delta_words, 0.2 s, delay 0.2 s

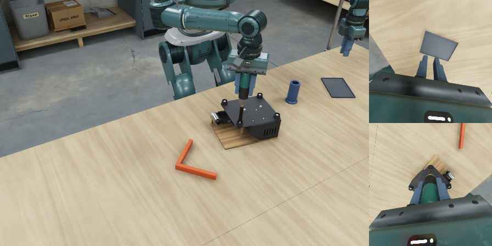R 181 574 876, 0 100 0, -97 0 26, 30. L 646 644 1262, 0 100 0, 9 0 -100, 16. Base. Camera 794, 0 63 78, 100 0 0

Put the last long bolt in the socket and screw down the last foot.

R left 3 down 11 tipaway 0 close 30 L right 0 B500500500
